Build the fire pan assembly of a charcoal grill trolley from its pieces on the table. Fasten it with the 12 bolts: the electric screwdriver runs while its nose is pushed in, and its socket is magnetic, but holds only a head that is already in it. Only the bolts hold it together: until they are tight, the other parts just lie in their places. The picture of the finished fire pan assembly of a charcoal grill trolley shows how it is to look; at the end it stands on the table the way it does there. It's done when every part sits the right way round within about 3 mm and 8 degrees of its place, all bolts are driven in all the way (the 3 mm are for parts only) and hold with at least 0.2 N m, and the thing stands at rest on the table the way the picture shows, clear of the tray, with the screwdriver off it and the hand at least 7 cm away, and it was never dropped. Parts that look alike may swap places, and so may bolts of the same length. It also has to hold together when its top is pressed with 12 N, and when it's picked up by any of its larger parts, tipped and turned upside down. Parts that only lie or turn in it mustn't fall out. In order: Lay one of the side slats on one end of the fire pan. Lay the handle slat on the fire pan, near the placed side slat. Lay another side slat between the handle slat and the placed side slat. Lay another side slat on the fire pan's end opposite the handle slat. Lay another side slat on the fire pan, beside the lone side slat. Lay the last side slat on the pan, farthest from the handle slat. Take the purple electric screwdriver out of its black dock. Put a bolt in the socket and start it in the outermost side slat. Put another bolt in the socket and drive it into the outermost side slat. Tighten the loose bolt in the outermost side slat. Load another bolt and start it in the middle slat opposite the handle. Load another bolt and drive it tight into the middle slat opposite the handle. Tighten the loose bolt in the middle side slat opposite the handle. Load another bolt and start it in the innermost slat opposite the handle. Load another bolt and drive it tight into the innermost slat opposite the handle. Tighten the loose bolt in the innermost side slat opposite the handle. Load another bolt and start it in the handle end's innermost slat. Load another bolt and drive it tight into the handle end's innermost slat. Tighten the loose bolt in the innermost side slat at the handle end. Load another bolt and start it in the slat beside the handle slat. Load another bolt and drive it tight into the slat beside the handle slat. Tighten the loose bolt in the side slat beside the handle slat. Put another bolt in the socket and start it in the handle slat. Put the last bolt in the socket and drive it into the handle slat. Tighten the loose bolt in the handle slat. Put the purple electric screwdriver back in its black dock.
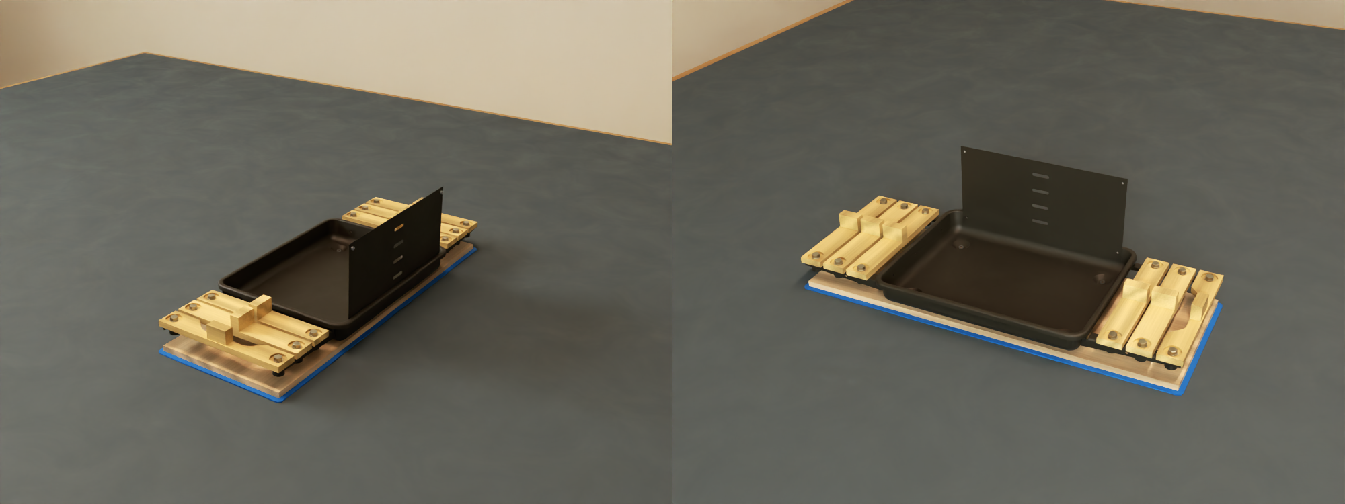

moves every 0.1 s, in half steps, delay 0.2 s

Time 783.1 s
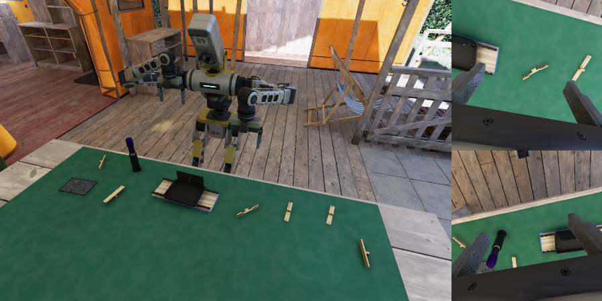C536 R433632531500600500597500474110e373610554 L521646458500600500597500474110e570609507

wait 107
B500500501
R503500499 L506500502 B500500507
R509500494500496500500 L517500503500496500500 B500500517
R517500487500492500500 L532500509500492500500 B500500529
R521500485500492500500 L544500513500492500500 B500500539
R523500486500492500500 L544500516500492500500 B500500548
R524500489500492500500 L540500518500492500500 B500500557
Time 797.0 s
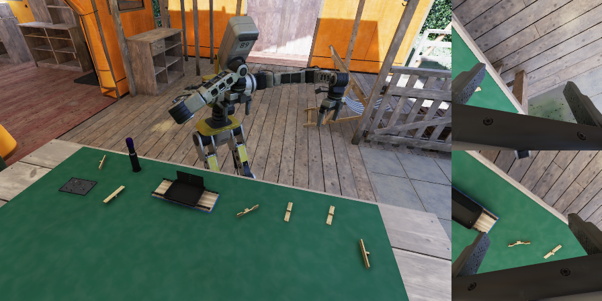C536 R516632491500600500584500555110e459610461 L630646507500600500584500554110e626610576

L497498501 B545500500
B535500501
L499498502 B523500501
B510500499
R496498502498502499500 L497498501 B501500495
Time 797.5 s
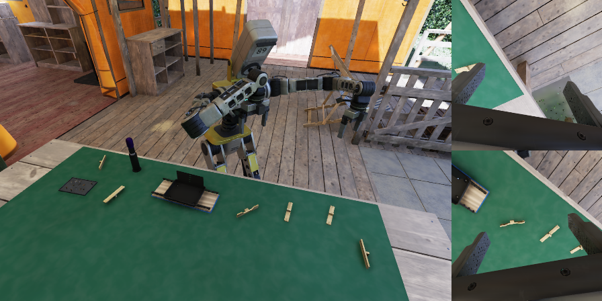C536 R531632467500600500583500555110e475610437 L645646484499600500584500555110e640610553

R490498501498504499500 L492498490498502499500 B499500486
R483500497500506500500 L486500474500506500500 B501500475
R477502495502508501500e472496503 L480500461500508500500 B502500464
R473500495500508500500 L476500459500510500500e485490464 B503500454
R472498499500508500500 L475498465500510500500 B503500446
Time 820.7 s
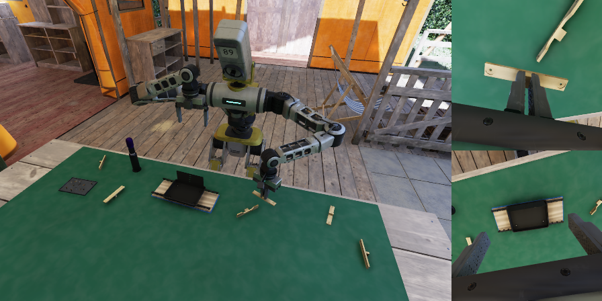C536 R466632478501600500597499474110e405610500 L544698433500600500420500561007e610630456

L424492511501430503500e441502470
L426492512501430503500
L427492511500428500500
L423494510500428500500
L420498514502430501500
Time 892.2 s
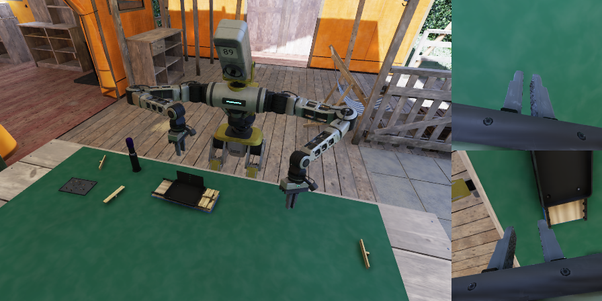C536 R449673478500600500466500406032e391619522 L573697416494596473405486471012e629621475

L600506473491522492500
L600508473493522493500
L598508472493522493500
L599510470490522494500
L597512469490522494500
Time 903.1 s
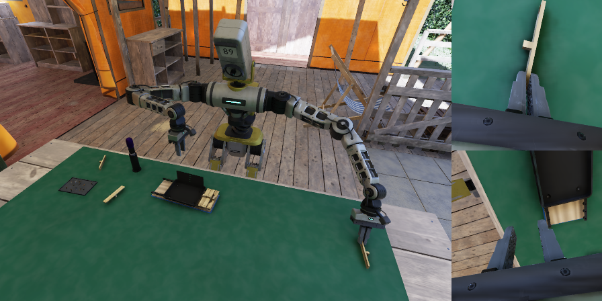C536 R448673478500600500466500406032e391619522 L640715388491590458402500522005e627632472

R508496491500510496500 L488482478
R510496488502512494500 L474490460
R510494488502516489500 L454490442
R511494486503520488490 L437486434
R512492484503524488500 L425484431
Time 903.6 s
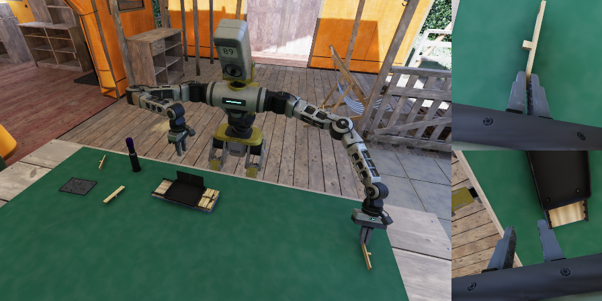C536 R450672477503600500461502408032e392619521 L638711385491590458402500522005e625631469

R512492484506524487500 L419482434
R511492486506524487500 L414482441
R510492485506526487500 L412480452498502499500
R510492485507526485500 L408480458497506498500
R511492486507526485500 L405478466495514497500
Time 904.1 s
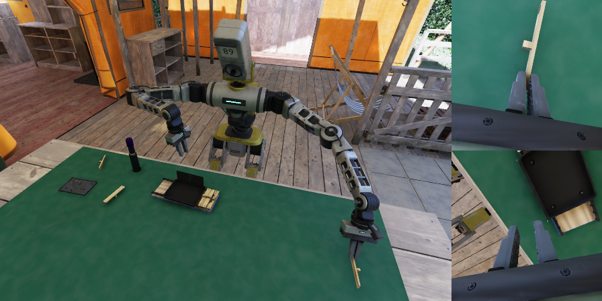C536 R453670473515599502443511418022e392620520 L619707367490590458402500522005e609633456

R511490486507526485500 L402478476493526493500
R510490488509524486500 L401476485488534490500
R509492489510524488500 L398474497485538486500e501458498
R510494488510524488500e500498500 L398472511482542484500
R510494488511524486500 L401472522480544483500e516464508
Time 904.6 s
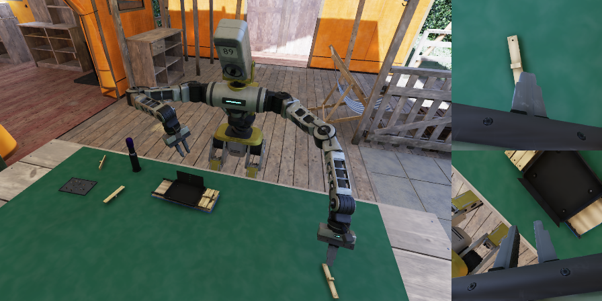C536 R456668469529596503427524436022e392621520 L593701358488589456407505536000e601628451

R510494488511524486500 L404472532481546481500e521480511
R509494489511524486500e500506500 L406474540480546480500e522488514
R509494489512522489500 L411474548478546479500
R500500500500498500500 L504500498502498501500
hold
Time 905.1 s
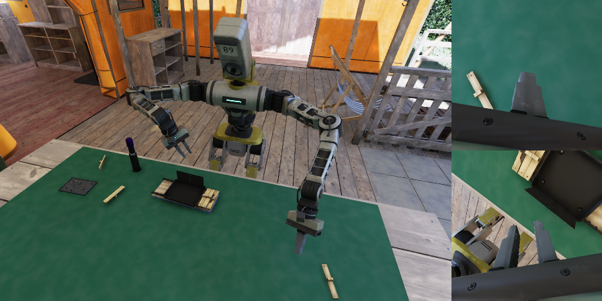C536 R459666465542591505419540457022e392621520 L565693364482582446431529567000e605619453

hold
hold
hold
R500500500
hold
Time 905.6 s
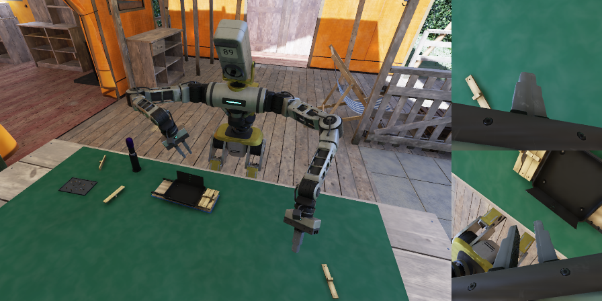C536 R459666465543590505419542458022e392621520 L563692365481582445434531569000e605620453

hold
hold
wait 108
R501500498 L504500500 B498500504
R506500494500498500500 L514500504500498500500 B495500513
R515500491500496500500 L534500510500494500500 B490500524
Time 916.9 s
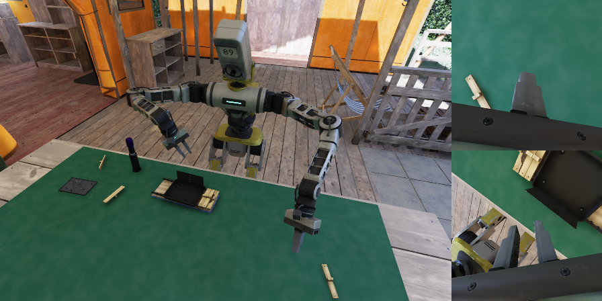C536 R459666465543590505419542458022e392621520 L563692365481582446434531568000e605620453

R525500487499492502500 L550500515500492500500 B485500535
R530498486499490502500 L557500519500492500500 B481499545
R530498486500492500500 L554498523500492500500 B478499554
R527500487500492500500 L549498524500492500500 B474498561
R525500490500492500500 L544500523500492500500 B472498567
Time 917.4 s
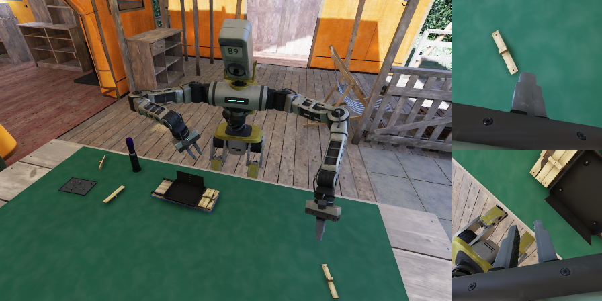C536 R474666463542590512426541446022e400621507 L593693380490582443424531557000e622619473

R522500495498494499500 L537500524500492500500 B470498572
R518500495498496499500 L528500520 B469498576
R515500498500496500500 L522500518500496500500 B468498578
R509500501 L513500513 B467498578
R503500499 L504500505 B468498576
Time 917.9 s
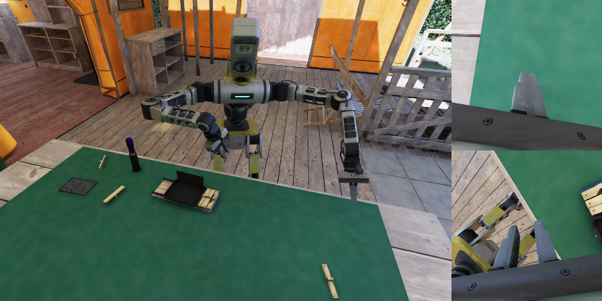C536 R506666468536590525448541425022e422621488 L645693429509582443410531530000e643619526

R497500501 L497498498 B470498573
R492500497 L492500490500502500500 B472498569
R488500497500502500500 L488500481 B474498563
R483500497500504500500 L486500474500504500500 B477498555
R479500496500506500500 L481500467500506500500 B480499547
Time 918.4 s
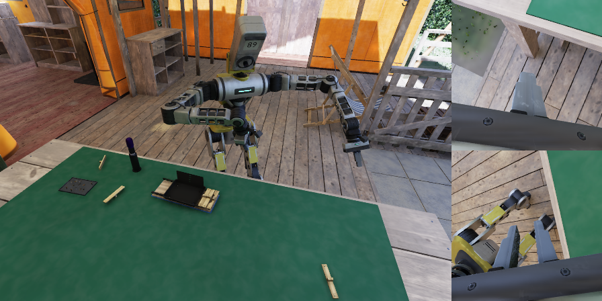C536 R529666483528590534470541414022e445621480 L673692482524582448405531504000e646620580

R475502494500508500500 L478500460501506498500 B484500538
R474500493500508500500 L478500453500508500500 B489500528
R470500491500508500500 L477500447500508500500 B493500516
R469502490500510500500 L474502443500510500500e494496454 B499500506
R469500492500510500500 L474500448500510500500 B508500501
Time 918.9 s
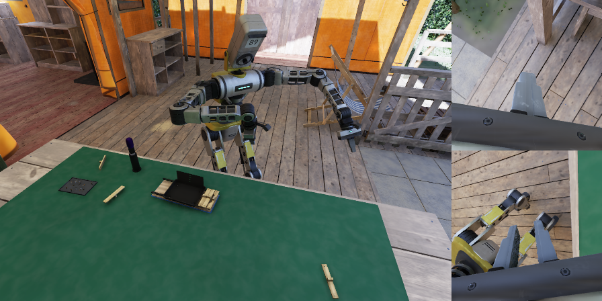C536 R537666495523590537481541411022e452622480 L680692514531582451405531491000e639620603

R477502492500506500500 L481500459500506500500 B519500500
R490502494 L489504476 B532500500
R497502498502502501500 L496502488500502500500 B543500500
R499502497 B552500500
L501502498 B558500500
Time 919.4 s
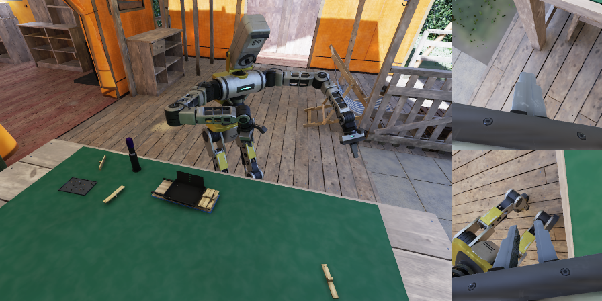C536 R534666488525590535477541412022e449622476 L678692499528582450405531496000e642620589

B562500500
B562500500
B560500500
B555500500
B547500500
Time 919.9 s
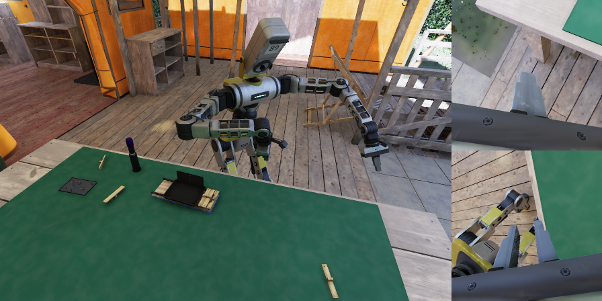C536 R551666461525590536476541412022e466622449 L696692471528582449405531497000e659620562

R499498502 B536500500
B525500500
B513500500
B503500498
R494500501 L494498494 B499500492
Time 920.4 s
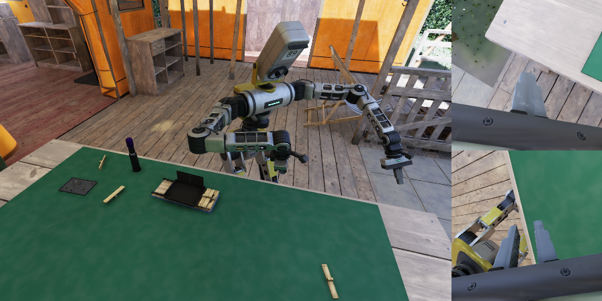C536 R564666441525590536476542412022e479622429 L708693451528582449405531497000e671620542

R487500499498504499500 L488498481500504500500 B500500483
R480500494500506500500 L482500465501506498500 B502500474
R477500495500506500500 L476500459501506498500 B503500466
R475500498500508500500 L474500460500508500500 B504500459
R475500498500508500500 L473500464500508500500 B504500451
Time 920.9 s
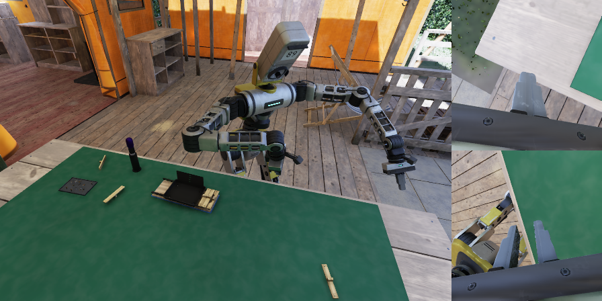C536 R557666439528590533470541414022e471622433 L702692439524582448405531504000e671620532

R477500499500506500500 L472500466500506500500 B504500444
R477500499500506500500 L471500467500506500500 B504500438
R478500501500506500500 L474500474500506500500 B504500434
R482500503500506500500 L476500478500506500500 B505499429
R485500505 L478498482 B505499425
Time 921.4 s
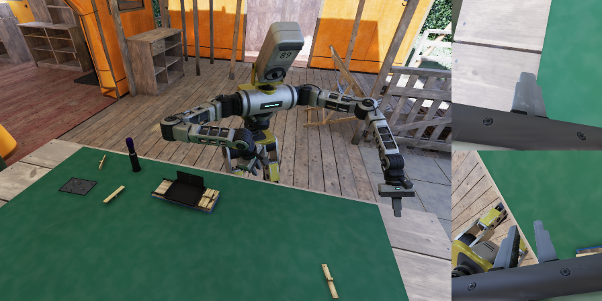C536 R532666438535590525448541425022e447622453 L672692400510582443409531528000e664622498

R486500503500504500500 L479500484500504500500 B505500422
R491500504 L483500489 B505500420
R495500504500502500500 L487500494500502500500 B506500419
R494500501 L490500496498502499500 B506500419
R497500501 L494500498 B505499419
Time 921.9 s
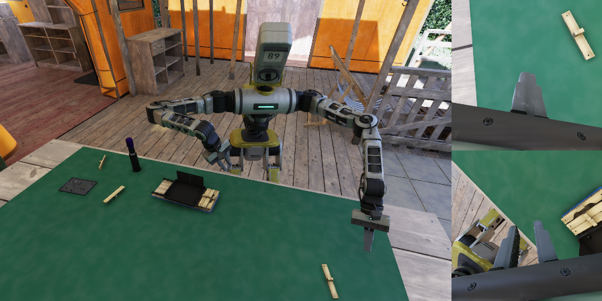C536 R502666445542590512427541446022e425622487 L621692364491582443423530556000e644624460

L500498500 B505499421
L504498500 B505500424
R505500496500498500500 L513500501500498500500 B505500427
R509500494 L518500502 B504500432
R508500491500496500500 L521498501500496500500 B504500437
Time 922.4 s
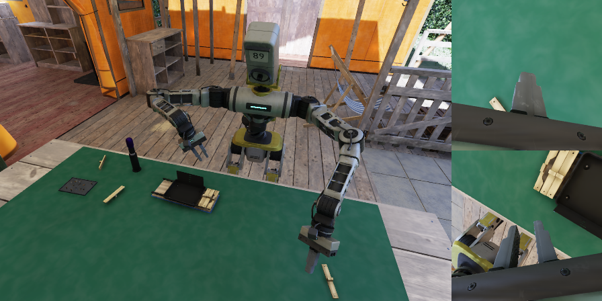C536 R476666461543590498414541471022e416622523 L565692346474582448445531577000e616624432

R509500489500496500500 L528500501 B504500442
R510500488500496500500 L531500500500496500500 B504499448
R510500485500494500500 L534500498500494500500 B503499456
R511500483500494500500 L537500497500494500500 B502500464
R515500481500494500500 L544500495500492500500 B502500471
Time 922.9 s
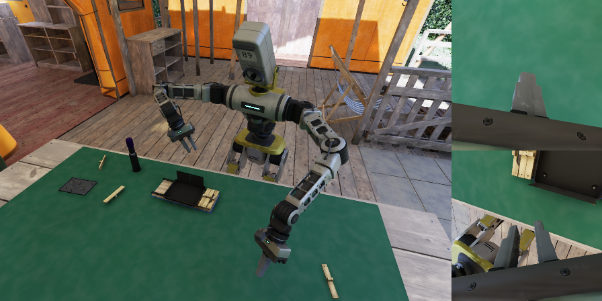C536 R463666474542590490410541489022e417622548 L527692344464582455462531587000e595623416

R516500479500494500500e500492469 L546500494500492500500 B502500479
R513500480500492500500 L546500494500494500500 B501500488
R514498478500492500500 L548502495502494501500
R515500481500494500500 L545500496502492501500
R510500485500496500500 L533500497
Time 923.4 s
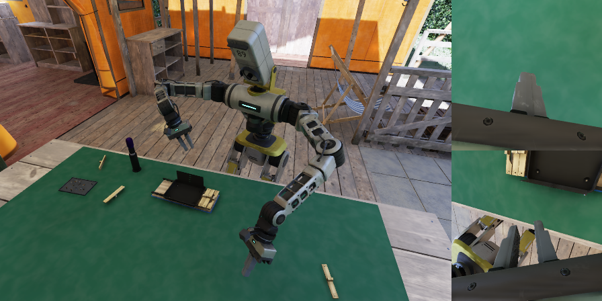C536 R460666476542590488409541492022e418621552 L519692344463582456465531588000e591621411

R504500493 L517500499500498500500
R502500497500498500500
hold
L500500500
hold
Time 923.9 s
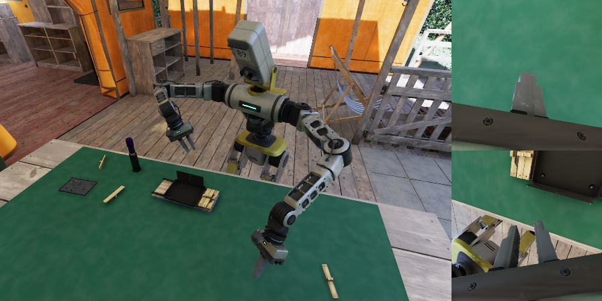C536 R462666473543590490410541488022e418621547 L527692343464582455461531587000e597621412

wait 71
L509502501
L524504503502502497500
L548504507504504493500
L569506511509506489500
L585510511512508484522
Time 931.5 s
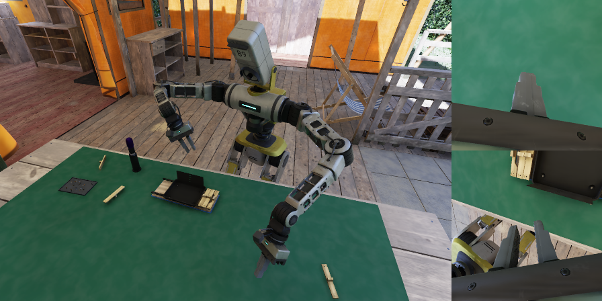C536 R462666473543590490410541488022e418621547 L528693344464582455461530587000e598621413

L593510514513510482500
L596508513516512479500
L599508513518514478500
L599506513518514478500
L599506513519514477500
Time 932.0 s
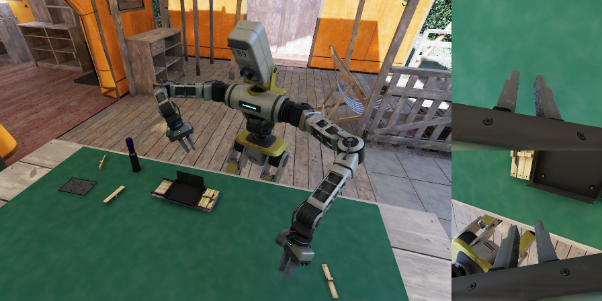C536 R462666473543590490410541488022e418621547 L552695347475591468473525593022e610621416

L599506513521514478500
L600512514523516479500
L597520514522516481500
L590530512521514482500
L568538508514510485500
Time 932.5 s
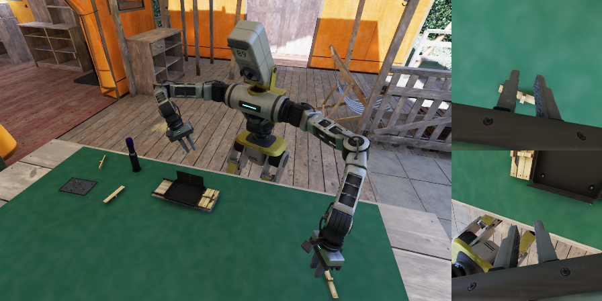C536 R462666473543590490410541488022e418621547 L580697350491599488491511599022e615622418

L540544504507506493500
L518542502
L504536500
L500524500
L500510500
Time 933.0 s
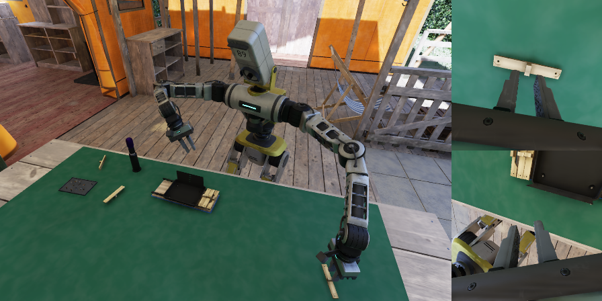C536 R462666473543590490410541488022e418621547 L595707352500600500500500600022e613627417

hold
hold
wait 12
L500502500
L500512500
L499522502501500498500
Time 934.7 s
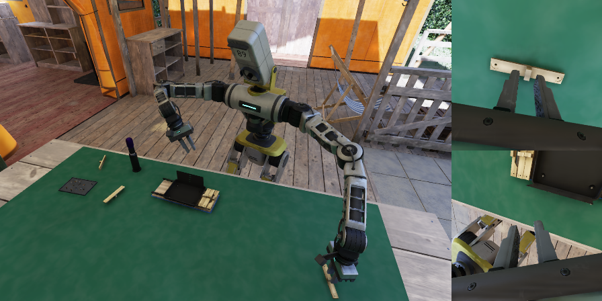C536 R462666473543590490410541488022e418621547 L595710352500600499500501600022e612628417

L499526502
L499522502
hold
L500504500
L501500498500500500478
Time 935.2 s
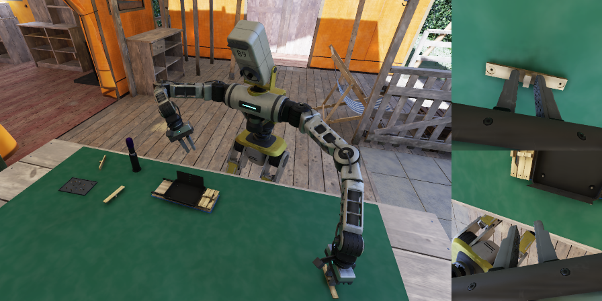C536 R462666473543590490410541488022e418621547 L595715352501600500500500600022e610631416

L500500500
Le495494497
hold
hold
hold
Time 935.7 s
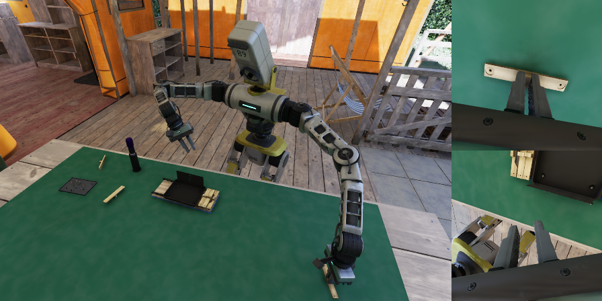C536 R462666473543590490410541488022e418621547 L595716352501600500500500600007e609631416

hold
hold
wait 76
R494494501501500506500 L500490500
R486486500502500511500 L500474500
R474478500504500524500 L497450505
